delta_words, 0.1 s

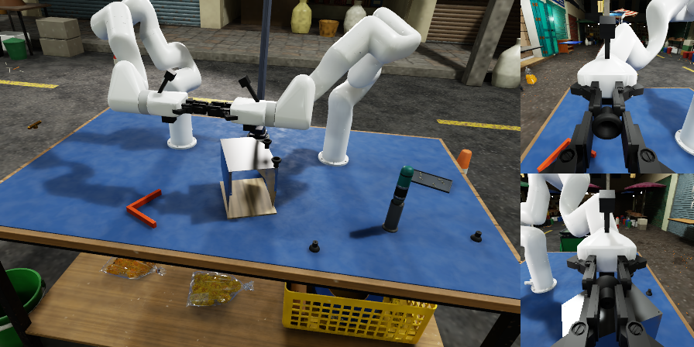R -171 390 993, 99 0 -16, -16 0 -99, 14. L -115 390 984, -99 0 15, 15 0 99, 29. Camera 705, 2 53 85, 100 -4 0

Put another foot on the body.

R right 0 open 22 L right 0 close 28
